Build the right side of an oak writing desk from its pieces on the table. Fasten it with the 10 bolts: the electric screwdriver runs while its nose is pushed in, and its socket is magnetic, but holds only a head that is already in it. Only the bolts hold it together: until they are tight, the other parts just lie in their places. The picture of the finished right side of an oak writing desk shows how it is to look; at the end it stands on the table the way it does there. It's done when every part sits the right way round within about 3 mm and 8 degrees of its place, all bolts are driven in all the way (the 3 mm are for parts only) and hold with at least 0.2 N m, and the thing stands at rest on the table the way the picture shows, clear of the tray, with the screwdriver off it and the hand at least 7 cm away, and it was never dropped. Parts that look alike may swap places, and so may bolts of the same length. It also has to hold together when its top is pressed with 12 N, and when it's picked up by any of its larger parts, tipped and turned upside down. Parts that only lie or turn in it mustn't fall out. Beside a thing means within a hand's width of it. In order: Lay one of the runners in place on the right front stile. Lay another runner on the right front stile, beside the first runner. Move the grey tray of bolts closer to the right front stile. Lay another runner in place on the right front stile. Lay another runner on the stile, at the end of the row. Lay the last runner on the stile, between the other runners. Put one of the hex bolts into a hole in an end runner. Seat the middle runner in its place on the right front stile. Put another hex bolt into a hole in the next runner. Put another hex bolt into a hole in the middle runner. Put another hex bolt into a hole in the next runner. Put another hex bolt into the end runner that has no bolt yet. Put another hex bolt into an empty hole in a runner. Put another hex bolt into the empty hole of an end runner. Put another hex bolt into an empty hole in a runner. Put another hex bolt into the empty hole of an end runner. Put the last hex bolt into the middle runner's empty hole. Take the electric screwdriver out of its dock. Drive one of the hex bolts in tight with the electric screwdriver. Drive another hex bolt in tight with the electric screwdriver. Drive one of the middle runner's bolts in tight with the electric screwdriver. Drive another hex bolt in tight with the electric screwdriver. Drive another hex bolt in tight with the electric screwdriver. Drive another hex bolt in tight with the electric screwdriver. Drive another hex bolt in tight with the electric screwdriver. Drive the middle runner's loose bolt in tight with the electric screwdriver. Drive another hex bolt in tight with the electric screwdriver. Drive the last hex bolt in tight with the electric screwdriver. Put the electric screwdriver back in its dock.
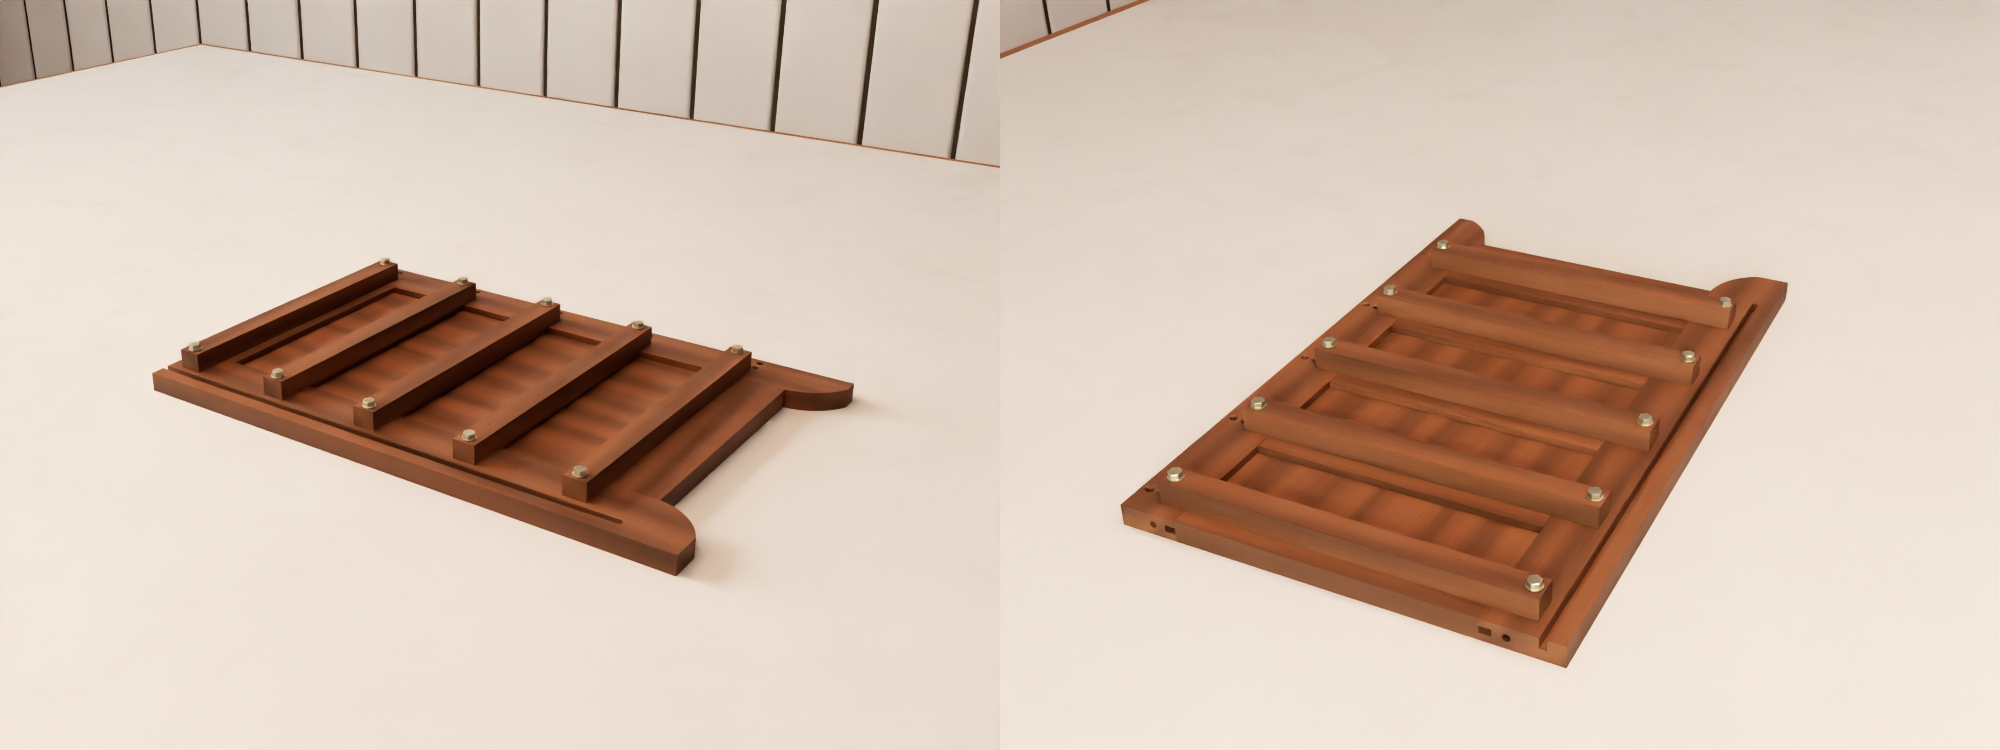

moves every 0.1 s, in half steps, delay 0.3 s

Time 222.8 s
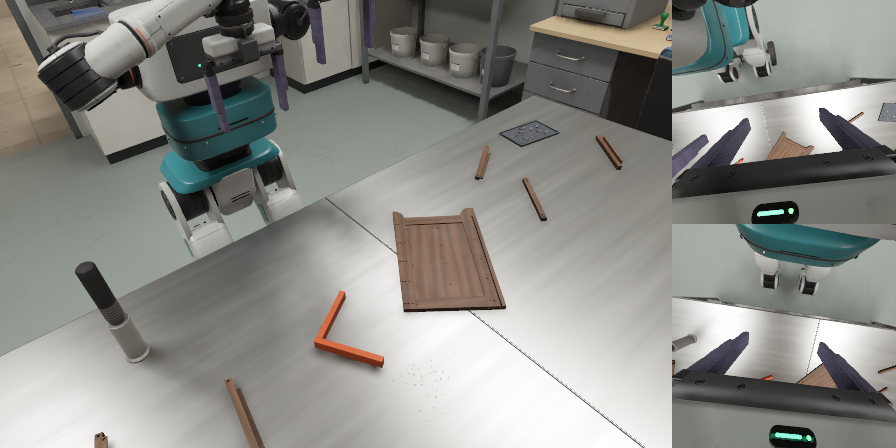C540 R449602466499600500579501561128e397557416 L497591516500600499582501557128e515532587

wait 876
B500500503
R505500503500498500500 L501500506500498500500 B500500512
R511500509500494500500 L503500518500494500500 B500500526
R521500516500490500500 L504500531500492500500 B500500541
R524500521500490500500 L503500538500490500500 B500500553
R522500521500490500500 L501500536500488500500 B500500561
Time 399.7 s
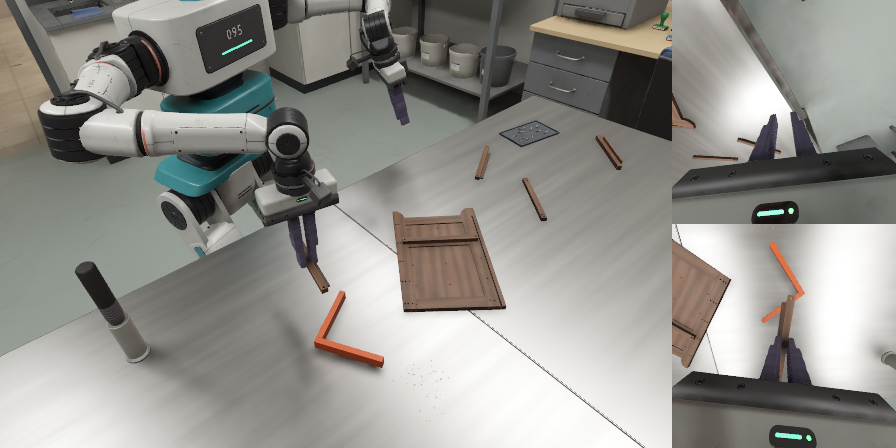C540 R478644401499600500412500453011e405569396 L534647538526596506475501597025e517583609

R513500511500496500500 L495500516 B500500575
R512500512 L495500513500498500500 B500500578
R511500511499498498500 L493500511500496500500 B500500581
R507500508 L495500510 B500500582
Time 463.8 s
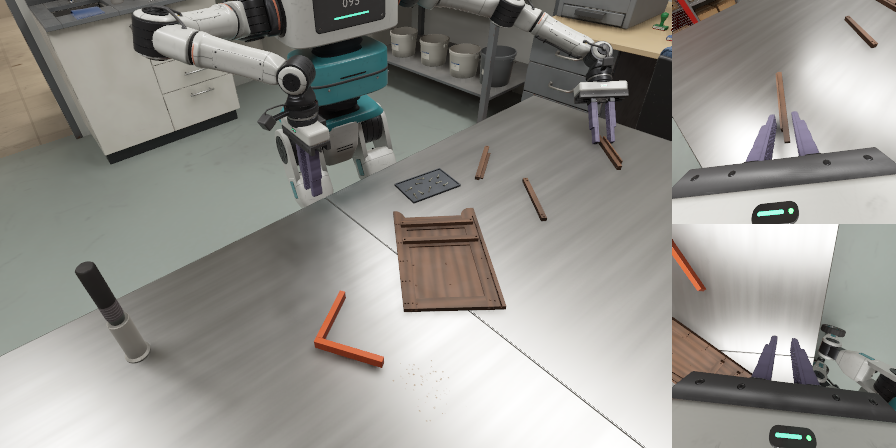C540 R475645458500600499444501583025e405562481 L678674531494567426401502510029e620600610

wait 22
L500500500500500500471
hold
hold
hold
hold
hold
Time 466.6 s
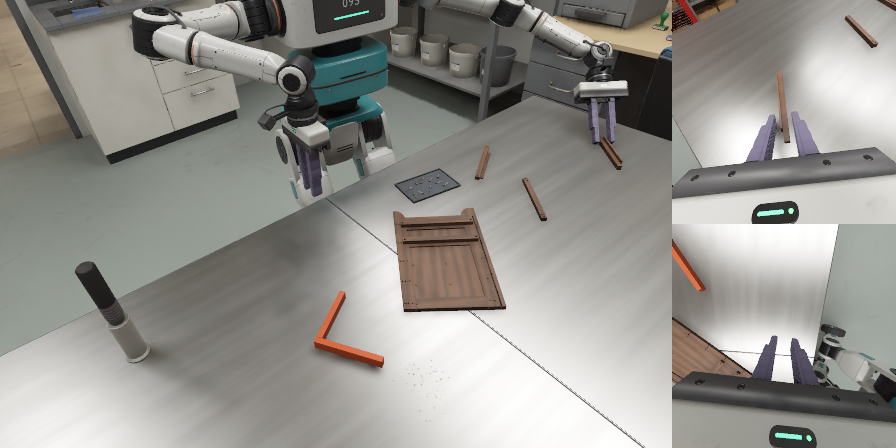C540 R475645458500600499444501583025e405562481 L678674531494567426401502510019e620600610

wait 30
L500496500
L501474498
L497448497502500501500
L490426494507504505500
L476416486511506511500
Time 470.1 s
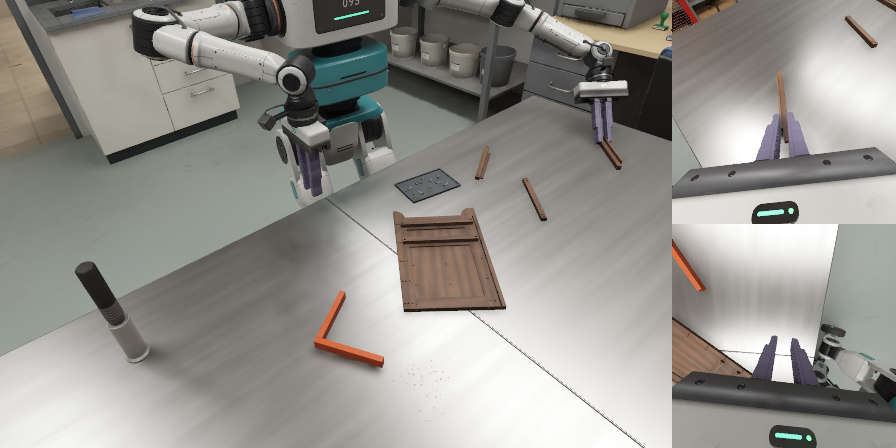C540 R475645458500600499444501583025e405562481 L678673531494567426401502510012e620598612

L454422475513506512500
L434434465513506512500
L423454456514506512500
R504500500500498500505 L416470451514506512500
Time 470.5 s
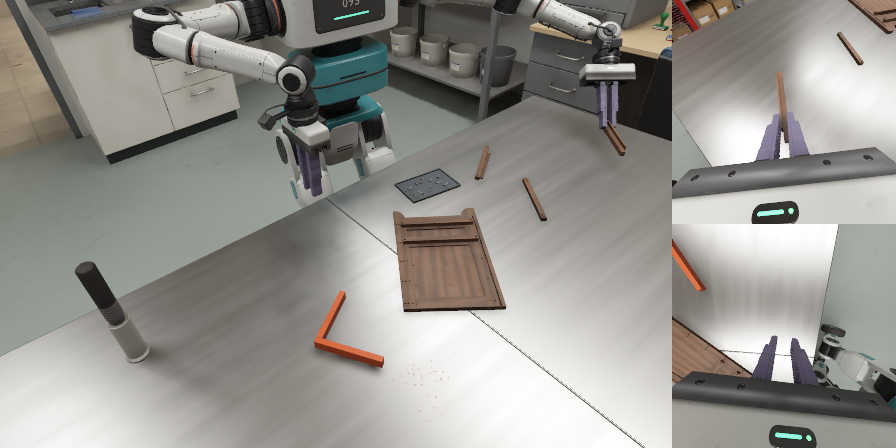C540 R475645458500600499444501583025e405562481 L674656528488571431401496513012e622589617

R525496502500498496500 L414480450513506512500
R548492504497498490500 L412484451512506513500
R565488505497494480500 L410486451514506514500
R578488506497490471497 L408490450514506512500
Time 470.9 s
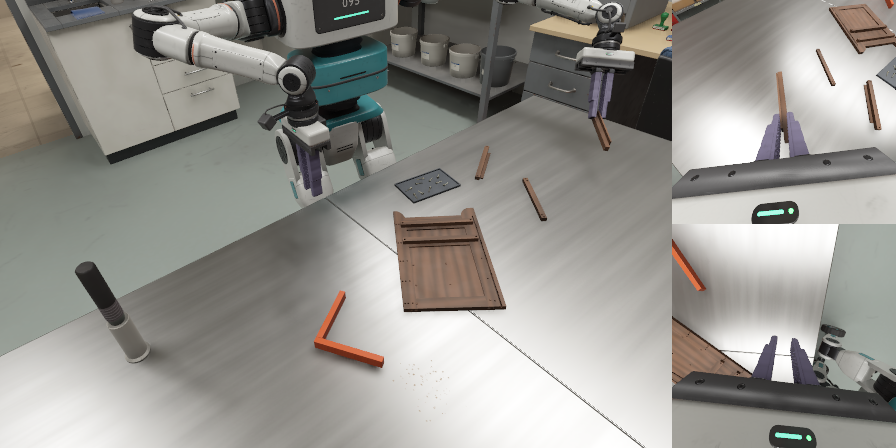C540 R476645458500600499444501583025e406561480 L657647519480577440402487516012e622585616

R579488508496490466500 L406490449514506512500e504498458
R579486508497490464500 L408488450513506512500
R578484506497490464507e496512500 L409490448513506512500
R578486506497492464500 L406494449514506512500
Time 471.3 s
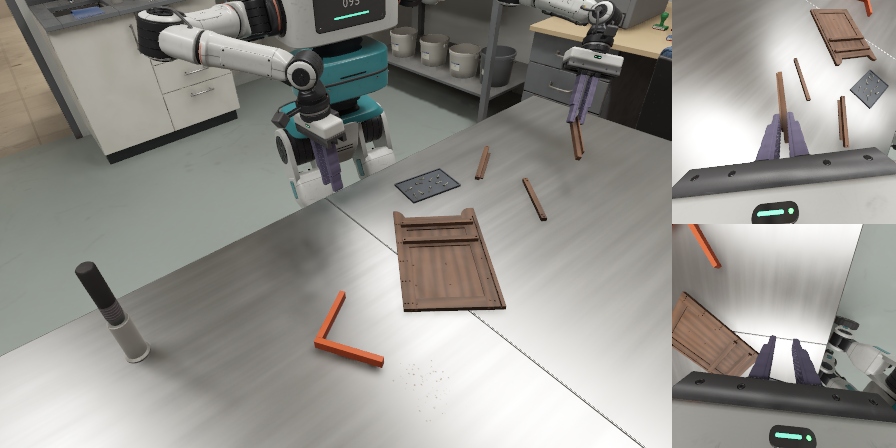C540 R491643459517598497441513580030e408563479 L636645508470581450405476518012e623586608

R579488506497492464500 L407494447514506512500
R578488504497490464500 L410492446513506512500
R578486504495490464500 L412494445513506512500
R580486504495490464500 L416492446513506512500
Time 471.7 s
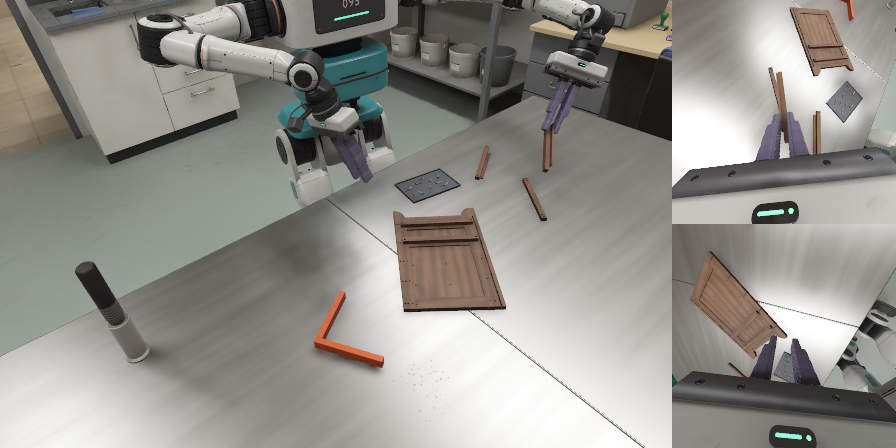C540 R508640461543590497441530575027e408567478 L616643496460583460408465519012e623587595

R582488505496490466500 L414490450513504510500
R583490503496490466500e526530489 L414490452513504510500
R581490503497492464500 L419492454513504512500
R575494502496492466500 L429492458511504511500
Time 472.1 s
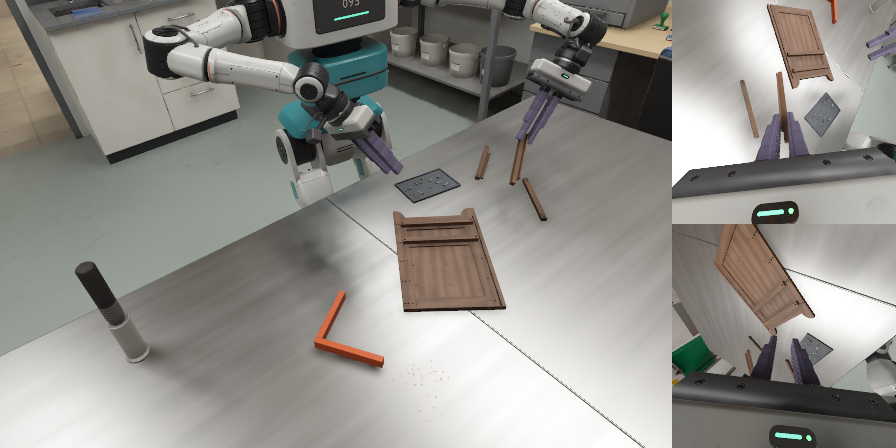C540 R523637462563578499445545570027e409571477 L599642486452582470412456519012e620588582

R566498501495492470500 L435490463510504508500
R558500500496492472500 L444492469509504506500
R548504498498494478500 L454494475507504505500
R540508497499496482500 L461496478504502506500
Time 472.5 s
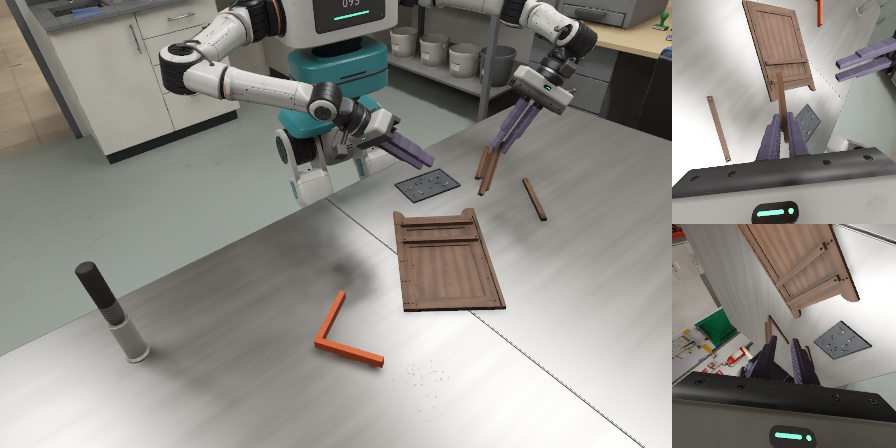C540 R540636462580560502453560565027e416580475 L581640476445581480417448517012e613588566

R529510499 L470498484503500503500
R518512499 L479498487503500503500
hold
L496500498
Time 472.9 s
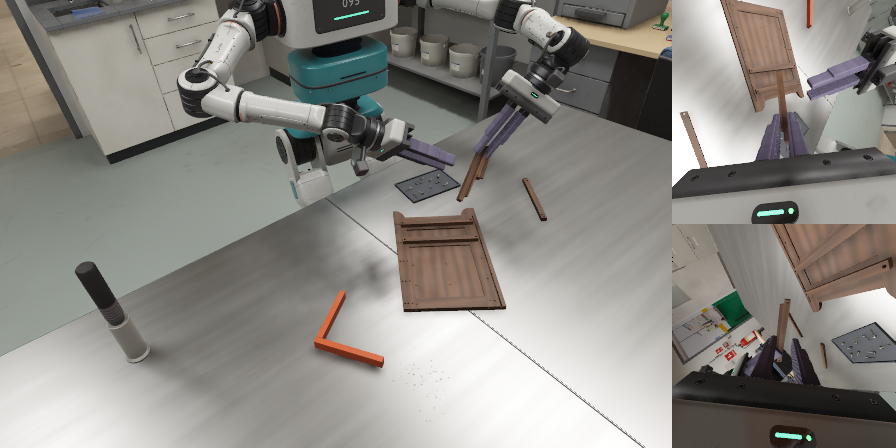C540 R552637462589545506461569562027e422594476 L569638469441579486420443516012e606588555

L500500500
R500500500
hold
hold
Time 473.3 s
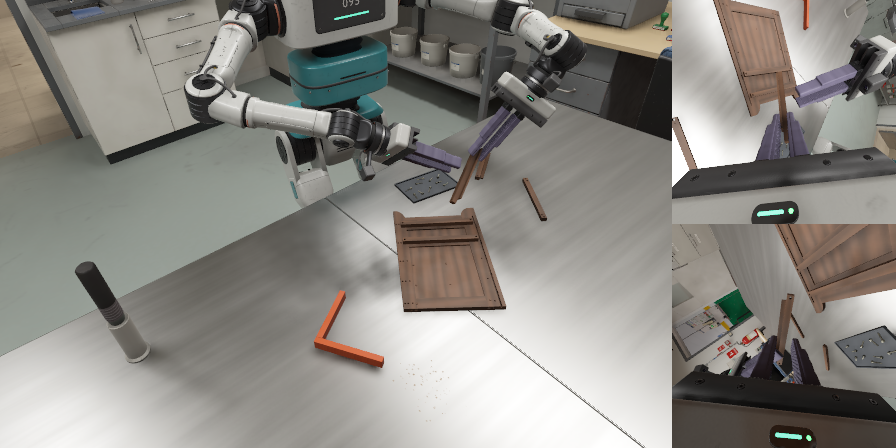C540 R554638462589545506462569562027e423594475 L567638468440579487420442515012e605588553

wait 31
R504502500
R514510497
R521516496
R523516496498500499500
R520512497
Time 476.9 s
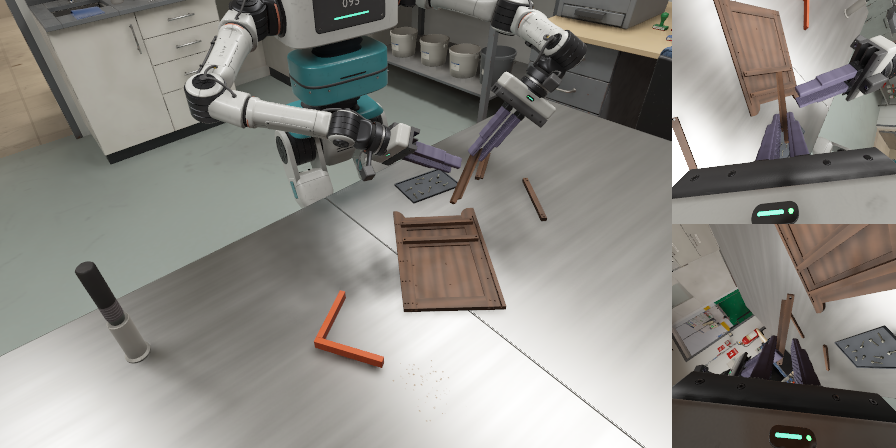C540 R554639462589545506462569562027e425595475 L567638468440579487420442515012e605588553

R514510497
R507506499
R503504499
hold
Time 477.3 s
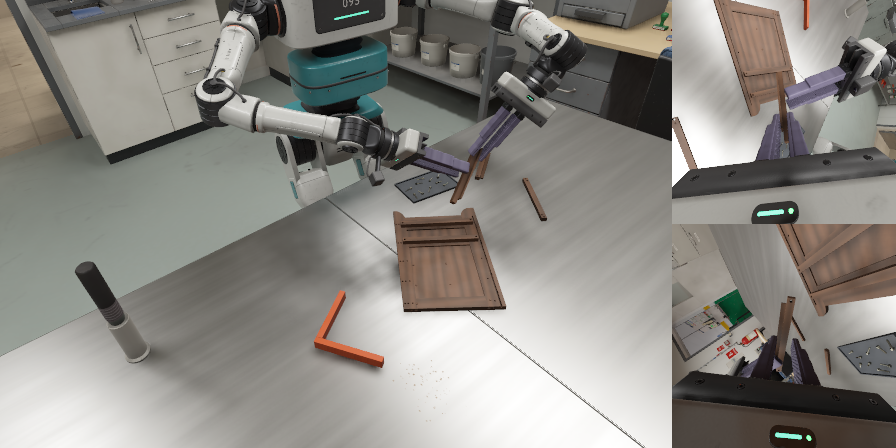C540 R559642461589545506462569561027e429597475 L567638468440579487420442515012e605588553

hold
R500500500500500500473
hold
hold
